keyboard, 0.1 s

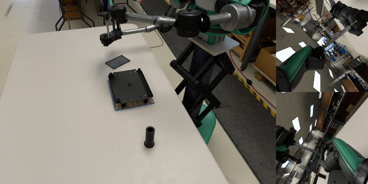R -166 587 1082, 35 -32 -88, -93 1 -38, 0, tips 18 40 105, 20 52 107, 7 45 63, -10 43 56, -22 42 51. L -226 431 1105, -95 6 31, -31 -13 -94, 0, tips 35 -64 102, 20 -38 67, 6 -37 67, -9 -33 63, -22 -32 60. Base. Camera 819, 0 68 73, 100 -1 0

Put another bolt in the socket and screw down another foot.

R> r1
